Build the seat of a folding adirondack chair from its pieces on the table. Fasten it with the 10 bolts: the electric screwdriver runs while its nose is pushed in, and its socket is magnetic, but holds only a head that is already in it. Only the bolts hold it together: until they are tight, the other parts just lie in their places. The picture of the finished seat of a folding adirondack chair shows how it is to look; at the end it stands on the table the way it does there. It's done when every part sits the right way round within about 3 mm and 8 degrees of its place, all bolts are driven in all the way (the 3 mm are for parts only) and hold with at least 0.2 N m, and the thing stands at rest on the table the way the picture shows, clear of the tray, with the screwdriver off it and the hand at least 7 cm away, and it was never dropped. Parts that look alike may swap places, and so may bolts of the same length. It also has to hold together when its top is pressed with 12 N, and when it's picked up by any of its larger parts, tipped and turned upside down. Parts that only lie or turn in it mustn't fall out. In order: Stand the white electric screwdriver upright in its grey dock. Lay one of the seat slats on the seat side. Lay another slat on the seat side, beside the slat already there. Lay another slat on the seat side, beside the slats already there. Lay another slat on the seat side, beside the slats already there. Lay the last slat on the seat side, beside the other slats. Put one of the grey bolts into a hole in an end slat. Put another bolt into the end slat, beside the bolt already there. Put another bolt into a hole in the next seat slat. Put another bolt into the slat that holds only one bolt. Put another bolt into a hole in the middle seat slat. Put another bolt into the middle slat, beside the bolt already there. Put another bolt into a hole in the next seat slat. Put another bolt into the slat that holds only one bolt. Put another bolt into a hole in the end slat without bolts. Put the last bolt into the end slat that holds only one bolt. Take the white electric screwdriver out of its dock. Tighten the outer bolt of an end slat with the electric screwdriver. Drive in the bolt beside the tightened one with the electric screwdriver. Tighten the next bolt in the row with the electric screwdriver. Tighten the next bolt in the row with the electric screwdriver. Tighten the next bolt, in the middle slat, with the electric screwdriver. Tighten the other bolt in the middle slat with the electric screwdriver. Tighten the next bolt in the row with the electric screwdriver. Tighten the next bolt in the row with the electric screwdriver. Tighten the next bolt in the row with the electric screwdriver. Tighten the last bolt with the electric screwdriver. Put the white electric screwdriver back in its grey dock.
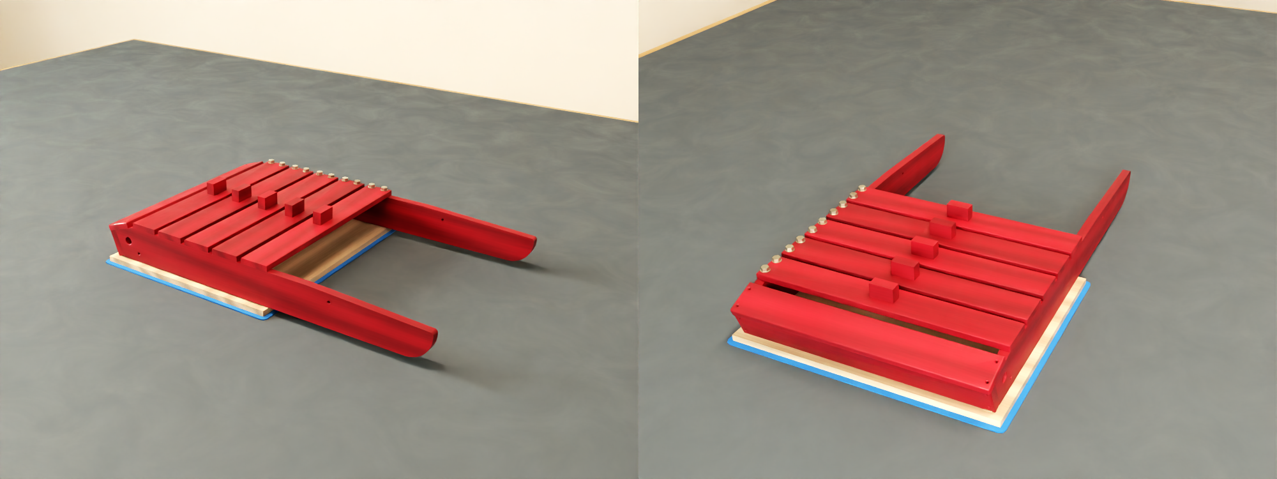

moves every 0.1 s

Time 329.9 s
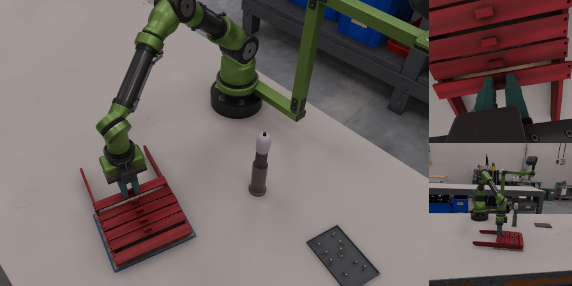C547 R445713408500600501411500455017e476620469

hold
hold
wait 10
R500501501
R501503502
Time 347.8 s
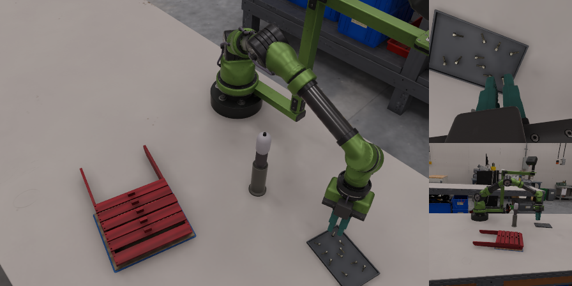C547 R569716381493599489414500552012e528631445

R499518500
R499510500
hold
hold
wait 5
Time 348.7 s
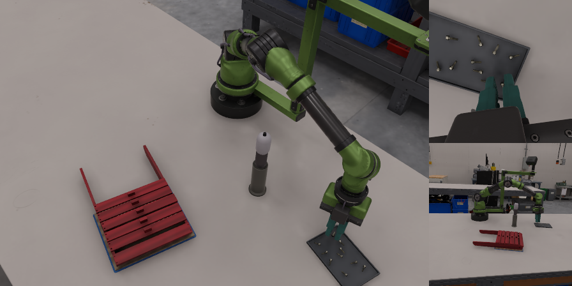C547 R569720381493599489414500552012e528633444

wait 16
R500505500
R500510501500499500500
R500512501
R500510500e498506496
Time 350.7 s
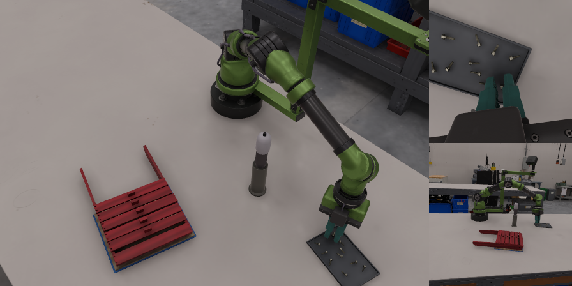C547 R569723381493599489414500551012e528634443

R500508500
R499507500
R499505500
hold
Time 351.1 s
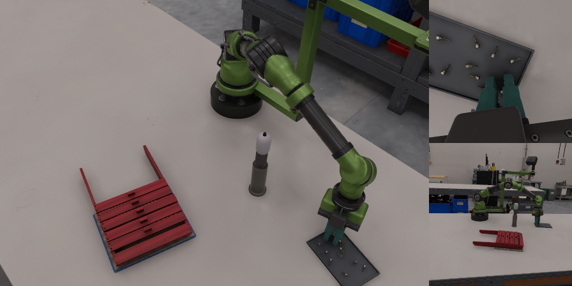C547 R569726381493599489414500551012e527636442

hold
R499502500500500500488
hold
hold
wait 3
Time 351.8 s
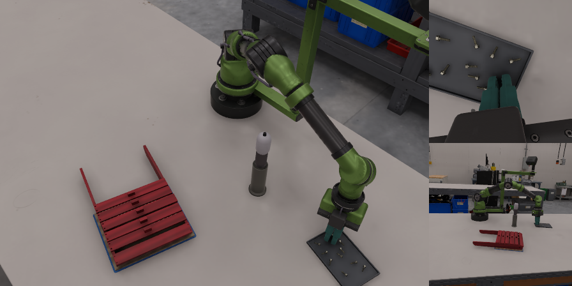C547 R568726381493599489414500551006e527636442

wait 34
R500497500
R499486500
R491475500501500501500
R476471503502502501500
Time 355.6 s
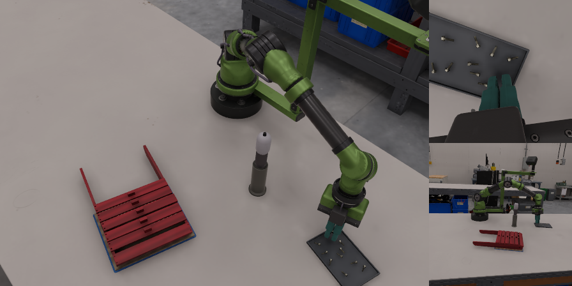C547 R567720381493599489414499551006e526633443

R463471505503504502500
R457472506504505502500
R454474507504505502500
R452477508504505502500
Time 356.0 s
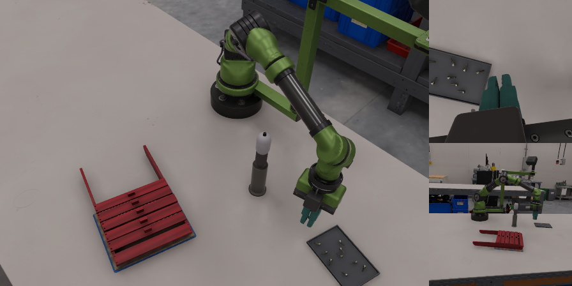C547 R549708384490599494418495556006e517624449

R450479508504506501500
R449480507503506501500e475487515
R449480507503506501500
R450480507502506500500
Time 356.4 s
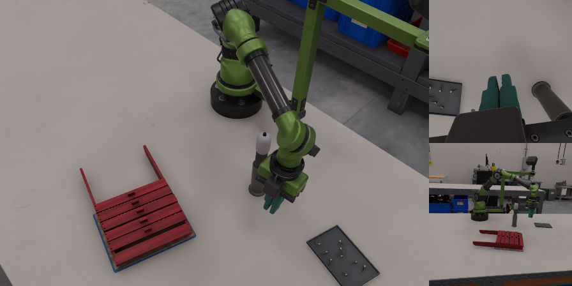C547 R528699387489599499423492563006e507617456

R450481507502506500500
R450485507502506500500
R449488507501507500500
R447491507501507500500
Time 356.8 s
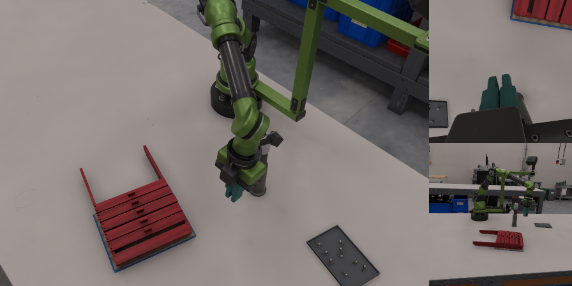C547 R506692390490599502429491570006e500613462

R447495507500507500500
R447500506499507500500
R448503506499507500500
R450504505499506499500
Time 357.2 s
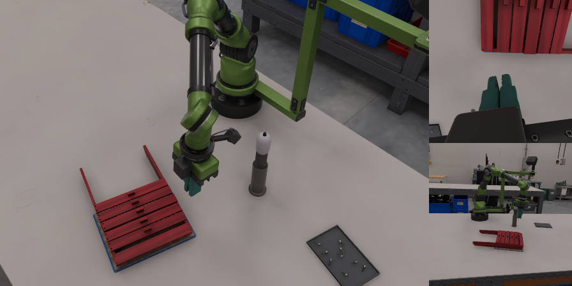C547 R483691393490599503437492577006e492613466

R450505504498506500500
R448506504497507501500
R447508505497507501500e477509504
R448511506497506500500
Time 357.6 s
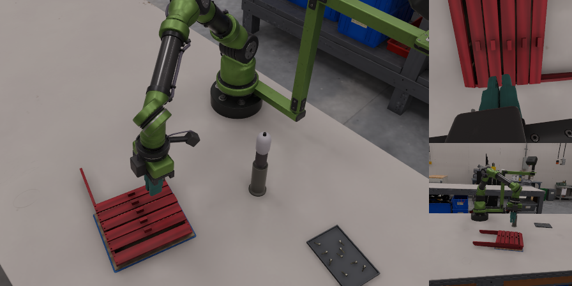C547 R460694395491600500445494583006e484616468

R450514506496506501500
R452519506496506501500
R456522506496505501500
R462522506497504501500
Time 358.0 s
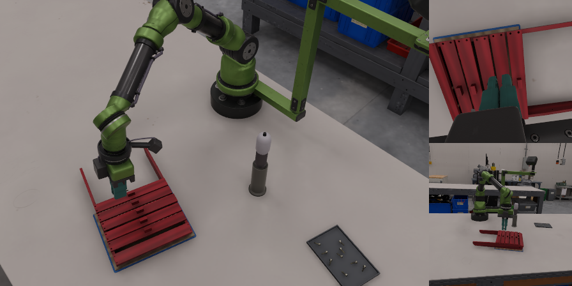C547 R440702398490599496452499588006e475622469

R471522504497504502500
R486523501
R497519499
hold
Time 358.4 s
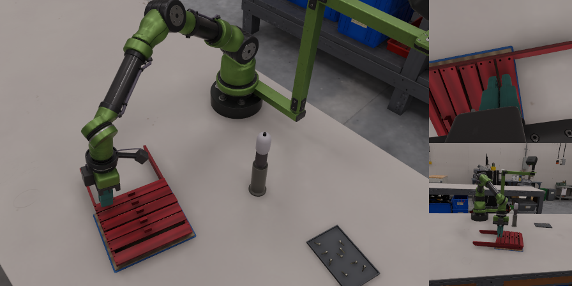C547 R432711399488599494455500589006e470626468

hold
hold
R500500500
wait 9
R501500499
R506501490
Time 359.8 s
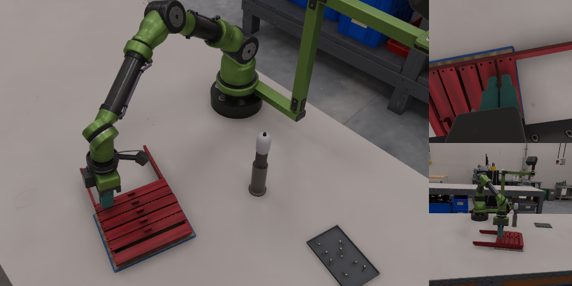C547 R432712398488599494455500589006e470626467

R512502480
R514502475
R513501475
R510503478
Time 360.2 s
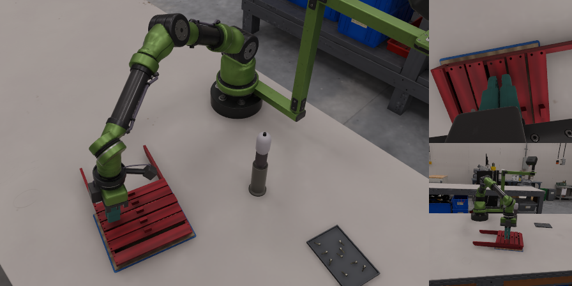C547 R438712388488599494455500589006e473631461

R507506483
R504508491
R502508498500500500515
R501505501500500500508
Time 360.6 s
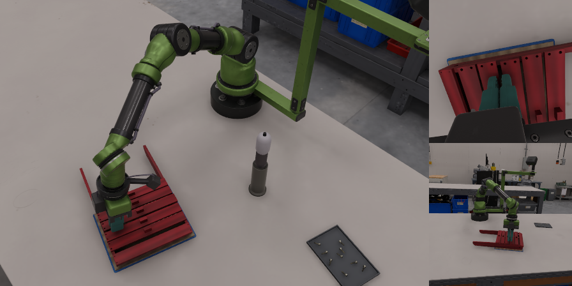C547 R440716385488599494455500589006e474635457

R501501501500499500500
R501495500500497500500
R501491500500494500500
R501492499500484500500
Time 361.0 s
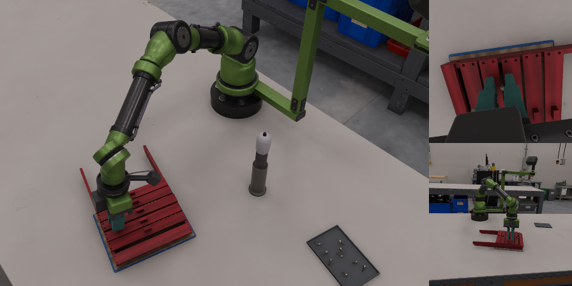C547 R440713385488599493448500586014e474634458

R502496499500473499500
R503499499500466500500
R504499499500462500500e489501509
R504499500500460500500
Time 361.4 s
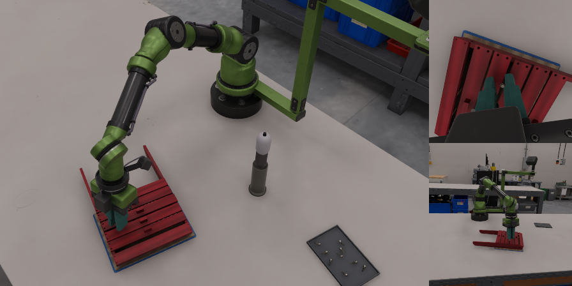C547 R441712384494599488413500548014e471633461

R504500500500460500500
R504501499500460500500
R504500499500460500500
R504499500500462500500
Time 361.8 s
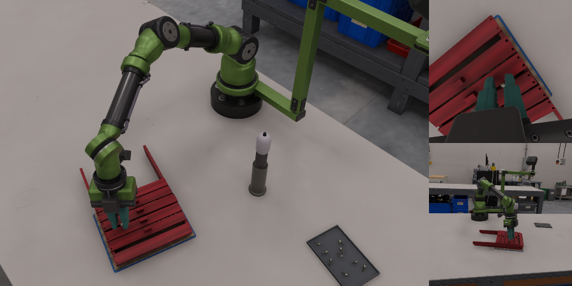C547 R443712384502599486400500491014e467635463

R504499500500465500500
R503500500500472500500
R502500501500481500500
R501500500500490500500
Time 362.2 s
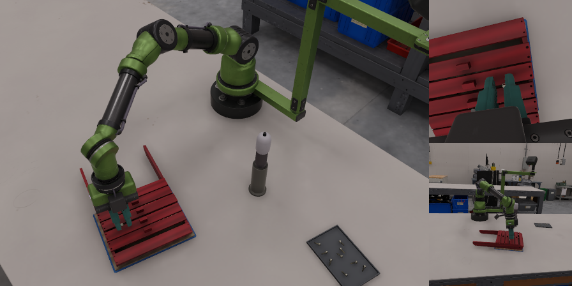C547 R444712384506599487410500456014e465638463

R500500500
hold
R500500500500500500500
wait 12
R500501500
